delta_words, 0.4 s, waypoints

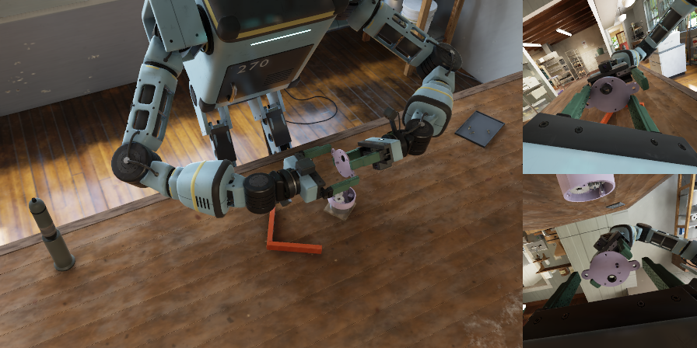R 190 797 808, 90 -1 44, -44 1 90, 110. L 207 798 816, -90 0 -44, -36 57 74, 68. Base. Camera 1727, 1 72 70, 100 -1 0

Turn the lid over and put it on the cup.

R left 11 near 5 open 1 L tipaway 0 close 10 B500500500
